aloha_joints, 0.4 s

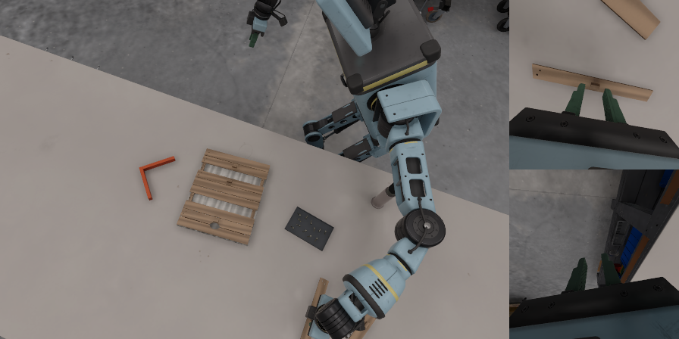R joints 143 65 -101 133 -91 85 79, 433 -271 928, 24 -1 -97, 18 98 4, 28. L joints 105 86 -83 58 94 -81 -60, 386 748 804, 0 0 -100, 53 85 0, 34. Torso joints 336. Base. Camera 610 707 1811, -10 -42 -90, -99 15 5
[1.837, 1.492, -1.442, 1.015, 1.638, -1.420, -1.048, 0.31, 2.499, 1.127, -1.766, 2.315, -1.591, 1.481, 1.373, 0.25, 0.336, 0.000, 0.000, 0.000]

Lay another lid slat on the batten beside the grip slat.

[1.813, 1.482, -1.451, 1.000, 1.654, -1.391, -1.056, 0.31, 2.499, 1.126, -1.766, 2.314, -1.591, 1.482, 1.373, 0.25, 0.336, 0.000, 0.000, 0.000]
